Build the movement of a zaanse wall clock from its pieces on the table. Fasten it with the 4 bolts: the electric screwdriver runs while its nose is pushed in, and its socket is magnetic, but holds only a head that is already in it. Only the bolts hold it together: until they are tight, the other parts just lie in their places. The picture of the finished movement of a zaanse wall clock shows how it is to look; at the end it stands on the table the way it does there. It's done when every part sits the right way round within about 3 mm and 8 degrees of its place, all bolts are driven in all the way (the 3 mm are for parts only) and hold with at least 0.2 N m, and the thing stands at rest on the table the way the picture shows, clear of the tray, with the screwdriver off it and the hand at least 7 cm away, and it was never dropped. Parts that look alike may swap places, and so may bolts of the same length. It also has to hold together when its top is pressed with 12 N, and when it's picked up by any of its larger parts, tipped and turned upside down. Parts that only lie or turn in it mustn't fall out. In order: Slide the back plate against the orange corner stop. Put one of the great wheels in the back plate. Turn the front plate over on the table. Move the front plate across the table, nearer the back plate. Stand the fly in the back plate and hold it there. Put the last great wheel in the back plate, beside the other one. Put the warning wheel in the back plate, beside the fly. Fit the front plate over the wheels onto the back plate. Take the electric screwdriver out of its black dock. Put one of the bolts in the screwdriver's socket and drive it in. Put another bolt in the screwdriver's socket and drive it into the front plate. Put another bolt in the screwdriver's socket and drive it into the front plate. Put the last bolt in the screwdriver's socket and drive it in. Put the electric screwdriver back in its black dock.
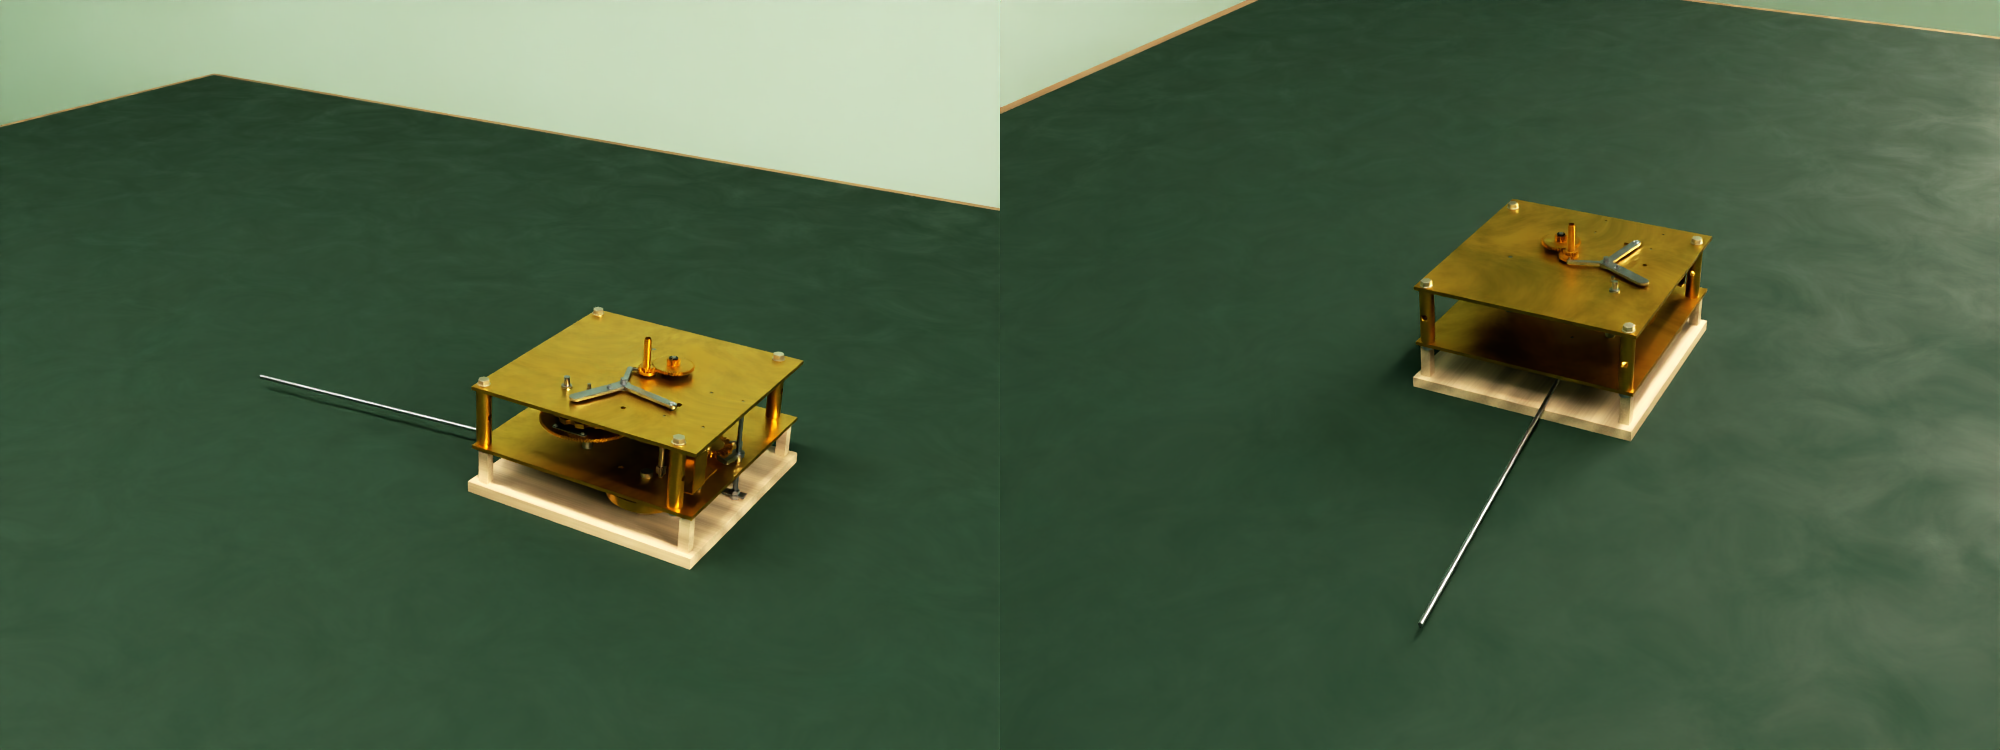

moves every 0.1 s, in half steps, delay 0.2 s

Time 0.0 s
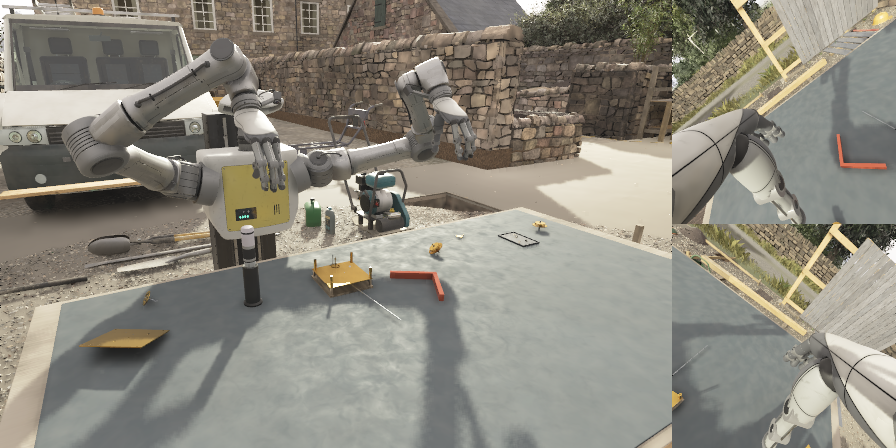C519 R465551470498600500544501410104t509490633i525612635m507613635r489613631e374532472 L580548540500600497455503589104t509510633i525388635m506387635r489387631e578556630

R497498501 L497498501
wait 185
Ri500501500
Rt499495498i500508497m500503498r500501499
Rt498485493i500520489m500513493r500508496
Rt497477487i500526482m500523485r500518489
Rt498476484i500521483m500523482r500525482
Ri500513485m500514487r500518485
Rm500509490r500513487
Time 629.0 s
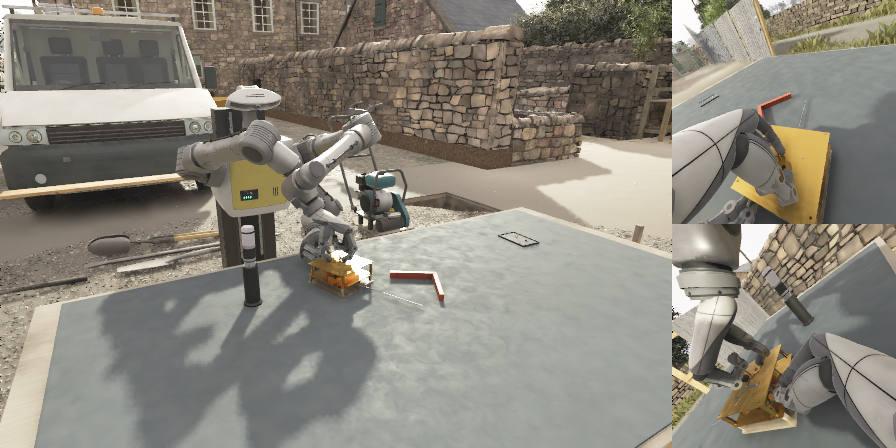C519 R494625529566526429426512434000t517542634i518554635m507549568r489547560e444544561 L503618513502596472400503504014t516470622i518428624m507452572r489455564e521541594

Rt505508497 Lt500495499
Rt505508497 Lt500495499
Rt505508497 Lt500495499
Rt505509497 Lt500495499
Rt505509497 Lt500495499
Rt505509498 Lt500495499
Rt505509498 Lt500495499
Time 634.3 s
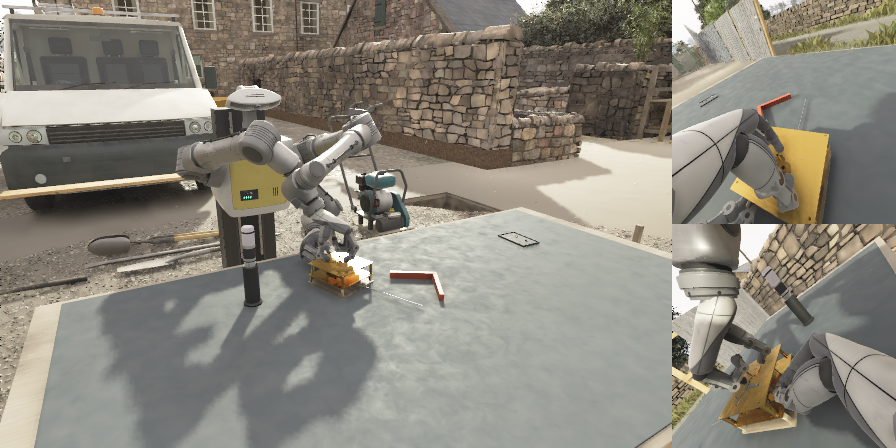C519 R494625529566526429426512434000t517542633i518554635m507549568r489547560e444544561 L503618513502596472400503504023t515477622i517422624m507453579r489456570e521541594

Rt505509497
Rt505509498
Rt505509498
Rt505509497
Rt505509497
Rt505509497
Rt505508497
Rt505508497
Rt505508497 L497496501
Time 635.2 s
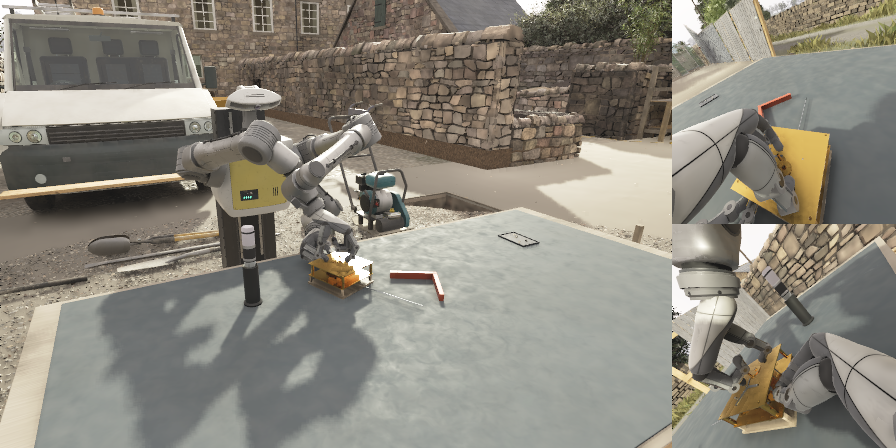C519 R494625529566526430426512434000t517542634i518554635m507549568r489547560e444544561 L503618513502596472400503504026t515479622i517420624m507453580r489457572e521541594

Rt505509497 L497492501
Rt505509497 L499492502
Rt505509497 L499494502
Rt505509497
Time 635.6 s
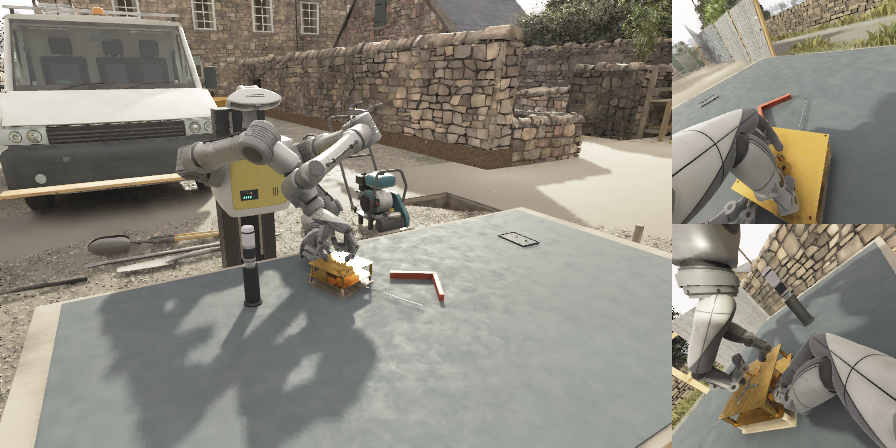C519 R494625529566526429426512434000t517542633i518554635m507549568r489547560e444544561 L503617513502596472400503504026t515479622i517420624m507453580r489457572e521541594

Rt505509498 L497496501
Rt505509498
Rt505509497
Rt505509497
Rt505509497
Rt505508497
Rt505508497
Rt505509497
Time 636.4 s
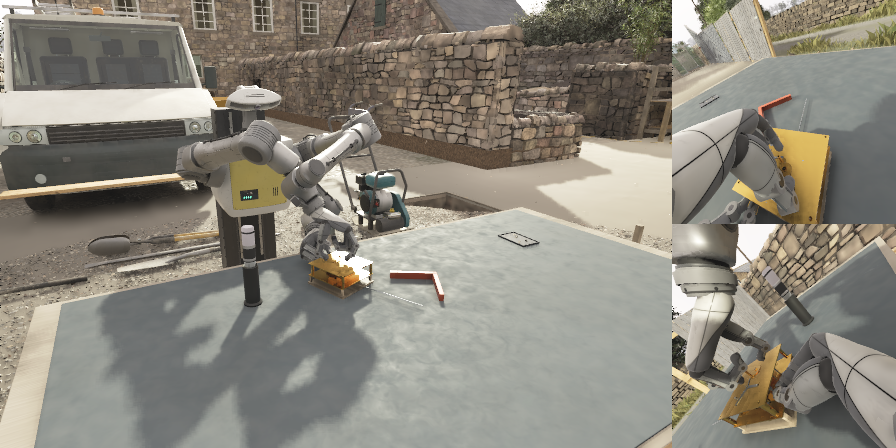C519 R494625529566526429426512434000t517542634i518554635m507549568r489547560e444544561 L503617513502596472400503504026t515479622i517420624m507453580r489457572e521540594

Rt505509497
Rt505509497
Rt505509497
Rt505509497
Rt505509497
Rt505509497
Rt505509497
Rt505509497
Rt505509497
Rt505509497
Rt505509497
Rt505509497
Rt505509497
Rt505509497
Rt505509497
Rt505509497
Rt505509497
Rt505509497
Rt505509497
Rt505509497
Rt505509497
Rt505509497
Rt505509497
Rt505509497
Rt505509497
Rt505509497
Rt505509497
Rt505509497
Rt505509497
Rt505509497
Rt505509497
Rt505509497
Rt505509497
Rt505509497
Rt505509498
Rt505509498
Rt505509497
Rt505509497
Rt505509497
Rt505508497
Rt505508497
Rt505508497
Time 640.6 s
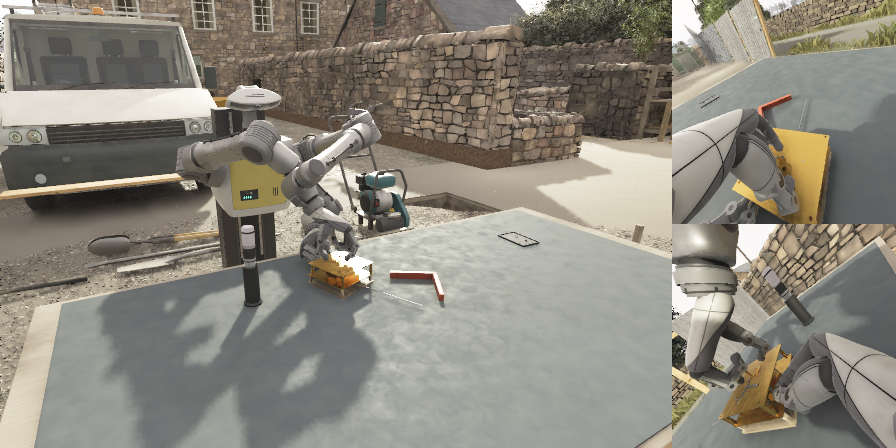C519 R494625529566526430426512434000t517542634i518554635m507549568r489547560e444544561 L503617513502596472400503504026t515479622i517420624m507453580r489457572e521540594

Rt505509497
Rt505509497
Rt505509497
Rt505509497
Rt505509497
Rt505509497
Rt505509497
Rt505509497
Rt505509497
Rt505509497
Rt505509498
Rt505509498
Rt505509497
Rt505509497
Rt505509497
Rt505508497
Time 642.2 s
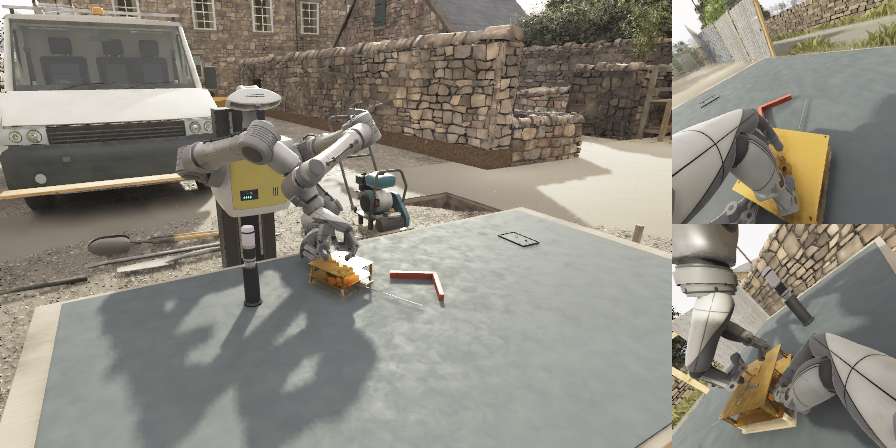C519 R494625529566526430426512434000t517542634i518554635m507549568r489547560e444544561 L503617513502596472400503504026t515479622i517420624m507453580r489457572e521540594

Rt505508497
Rt505509497
Rt505509497
Rt505509497
Rt505509497
Rt505509497
Rt505509497
Rt505509497 L499498504504500501500
Rt505509497 L501500506511500502500
Rt505509497 L501502506511500502500
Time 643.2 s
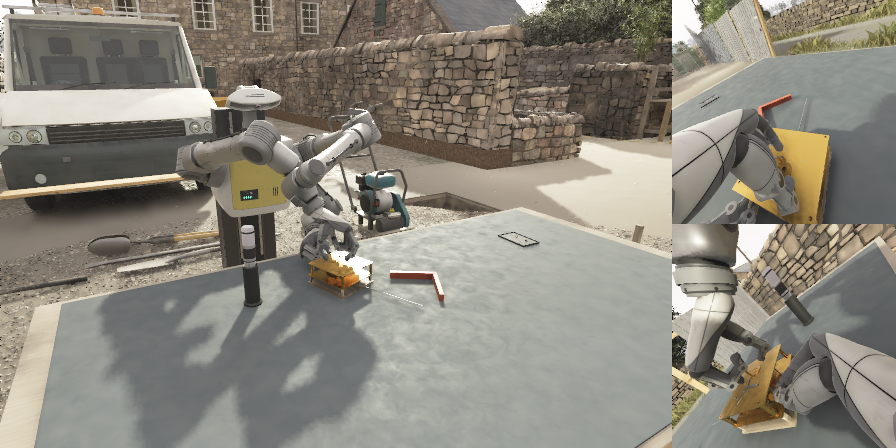C519 R494625529566526429426512434000t517542633i518554635m507549568r489547560e444544561 L503617513502596472400503504026t515479622i517420624m507453580r489457572e521540594

Rt505509497 L499500504
Rt505509497 L498498503503500499500
Rt505509497
Rt505509497 L497498501
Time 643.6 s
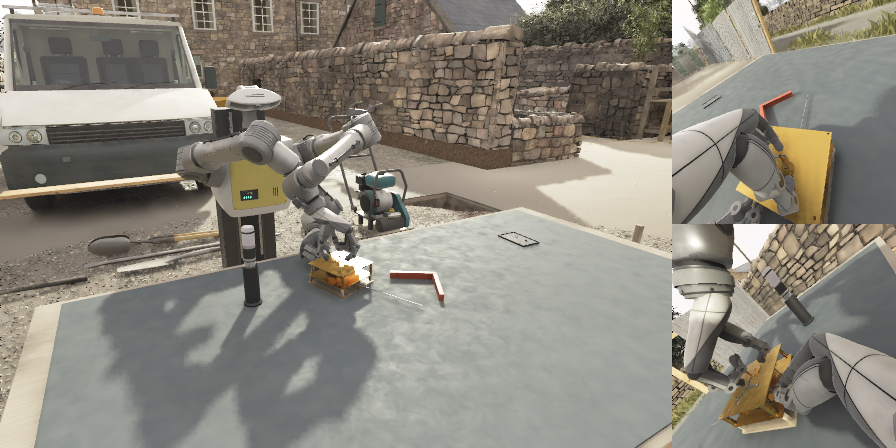C519 R494625529566526429426512434000t517542633i518554635m507549568r489547560e444544561 L503618514501597478400502504026t515479622i517420624m507453580r489457572e521541593

Rt505509497
Rt505509497
Rt505509497
Rt505509497 L497500501
Rt505509497 L497504501
Rt505509497 L499506502
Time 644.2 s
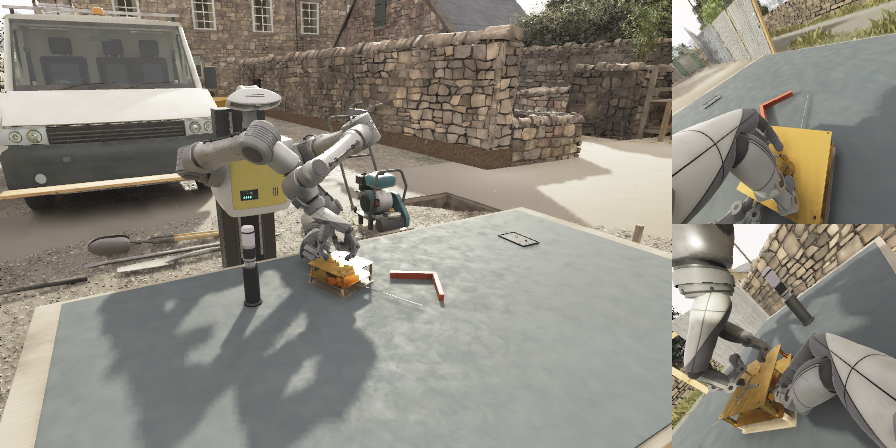C519 R494625529566526429426512434000t517542633i518554635m507549568r489547560e444544561 L503617514501598478400502504026t515479622i517420624m507453580r489457572e520541593

Rt505509497 L499506502
Rt505509497
Rt505509497 L496502502
Rt505509498
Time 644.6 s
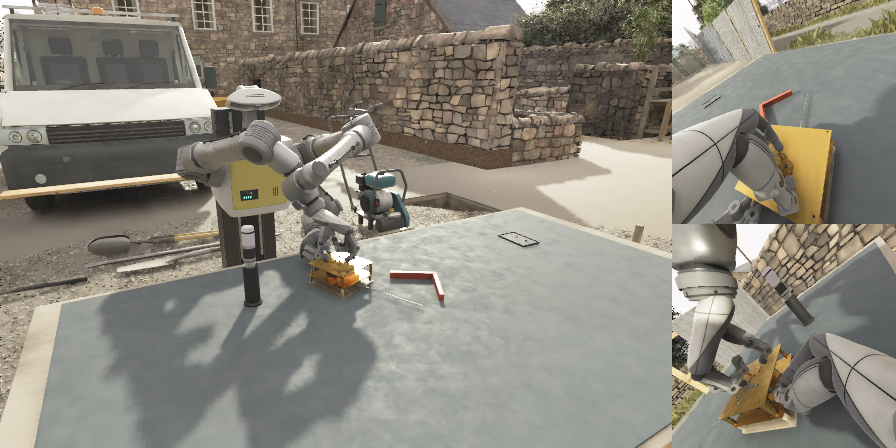C519 R494625529566526429426512434000t517542633i518554635m507549568r489547560e444544561 L503619514501598478400502504025t515479622i517421624m507453580r489457572e520542593

Rt505509498
Rt505509497
Rt505509497
Rt505509497
Rt505508497
Rt505508497 Lt500497500i500503500
Rt505508497 Lt501495500i500505500
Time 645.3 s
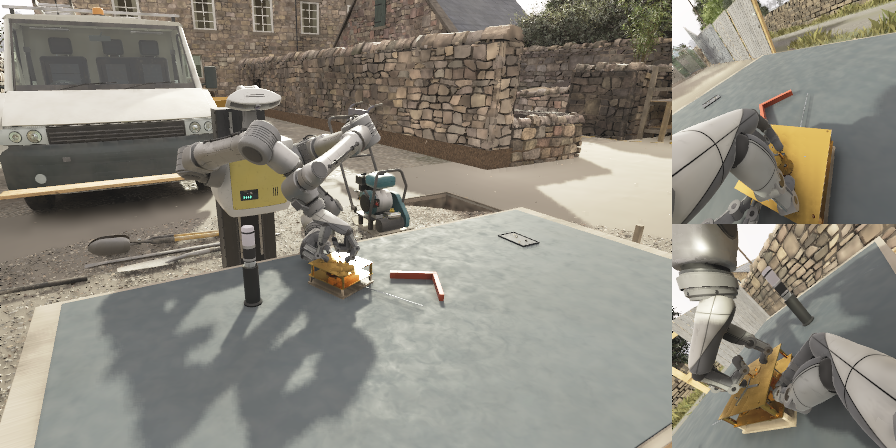C519 R494625529566526429426512434000t517542634i518554635m507549568r489547560e444544561 L503619514501598478400502504025t515478622i517420623m507453580r489457572e520542593

Rt505509497
Rt505509497 Lt501496500i501505500
Rt505509497 Lt501496500i501504500
Rt505509497 Lt501496500i500499500
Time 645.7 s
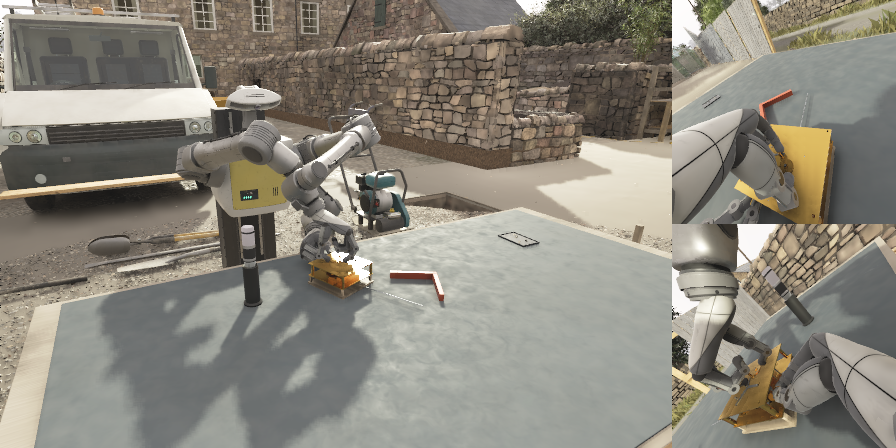C519 R494625529566526429426512434000t517542633i518554635m507549568r489547560e444544561 L503619514501598478400502504019t516474622i517425623m507453580r489457572e520542593

Rt505509497 Lt500499500
Rt505509498 Lt500498500i500503500r500500499
Rt505509497 Lt500497499i501506499m500500497r500500497
Rt505509497 Lt500497499
